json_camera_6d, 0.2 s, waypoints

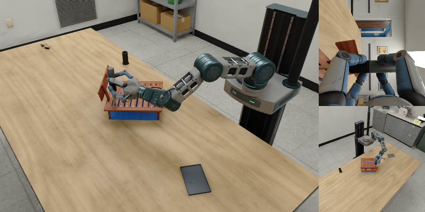R -224 -119 1402, -86 -33 40, 38 -92 5, 41, tips 0 -31 156, 32 0 156, 0 30 156, -29 0 156. Base. Camera 1746, 0 -79 -61
{"arm": {"position": [-0.224, -0.119, 1.402], "rotation": [-0.353, -0.195, -0.915, 0.377, -0.925, 0.052], "gripper": 0.041, "thumb": [0.000, -0.031, 0.156], "index": [0.032, 0.000, 0.156], "middle": [0.000, 0.030, 0.156], "ring": [-0.029, 0.000, 0.156]}, "base": [0.000, 0.000, 0.000]}

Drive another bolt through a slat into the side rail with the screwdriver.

{"arm": {"position": [-0.225, -0.115, 1.405], "rotation": [-0.356, -0.195, -0.914, 0.373, -0.926, 0.052], "gripper": 0.026, "thumb": [-0.002, -0.004, 0.143], "index": [0.006, -0.012, 0.144], "middle": [-0.012, 0.003, 0.142], "ring": [0.009, -0.010, 0.131]}, "base": [0.000, 0.000, 0.000]}
